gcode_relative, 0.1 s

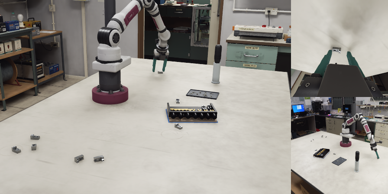R 72 518 24, -22 34 -91, -84 -54 0, 50. Camera 661 -1350 532, -32 89 -33, 94 34 1

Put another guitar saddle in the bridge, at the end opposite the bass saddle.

G91 G1 X0.0 Y0.0 Z0.0 A0.0 B0.0 C0.0 S10.2
